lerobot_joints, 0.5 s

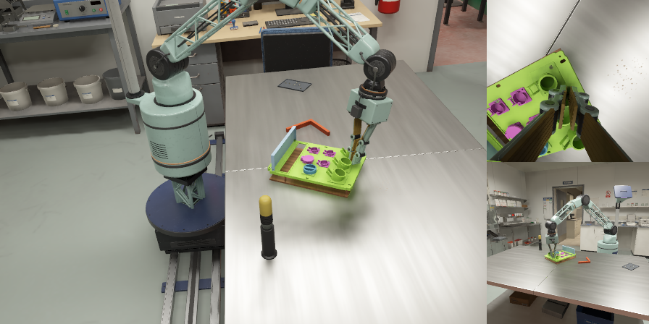R joints 91 51 76 -9 60 122, -38 -894 829, -13 12 -98, -48 -88 -5, 5. Torso joints 6. Base. Camera -1257 -1310 1708, 66 49 -57, 55 -83 -9
{"j1.pos": 91.4, "j2.pos": 50.9, "j3.pos": 76.0, "j4.pos": -9.0, "j5.pos": 60.2, "j6.pos": 121.8, "grip.pos": 3, "t1.pos": 6.3, "forward.pos": 0.0, "left.pos": 0.0, "turn_left.pos": 0.0}

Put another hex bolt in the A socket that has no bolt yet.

{"j1.pos": 91.4, "j2.pos": 50.9, "j3.pos": 76.0, "j4.pos": -9.0, "j5.pos": 60.2, "j6.pos": 121.8, "grip.pos": 12, "t1.pos": 6.4, "forward.pos": -0.2, "left.pos": -0.1, "turn_left.pos": 0.0}
